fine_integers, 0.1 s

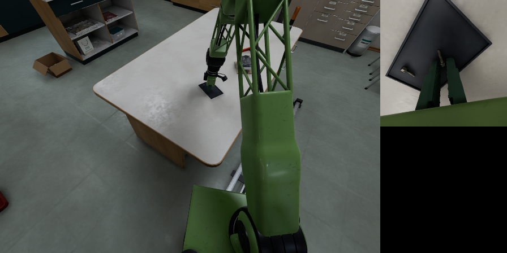R 814 225 0, 0 5 -100, -100 -6 0, 13. Base. Head 10 55. Camera 11 207 724, 57 10 -82, 17 -98 0
81403,22481,15,-22584,21254,553,1268,0,0,0,1737,9587

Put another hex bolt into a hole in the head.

81385,22577,-186,-22570,21244,566,1351,2,-7,-5,1743,9589
